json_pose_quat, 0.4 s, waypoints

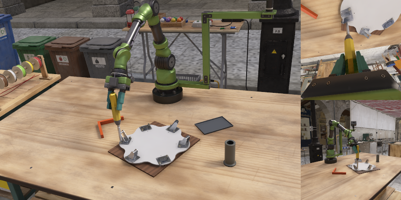R 500 -32 204, 57 1 -82, -2 100 0, 34. Camera 1437 589 783, -80 -39 -45, -39 92 -10
{"arm": {"position": [0.500, -0.032, 0.204], "rotation": [0.300, -0.011, 0.954, 0.003], "gripper": 0.034}}

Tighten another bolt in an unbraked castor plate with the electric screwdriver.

{"arm": {"position": [0.499, -0.036, 0.203], "rotation": [0.300, -0.010, 0.954, 0.003], "gripper": 0.000}}
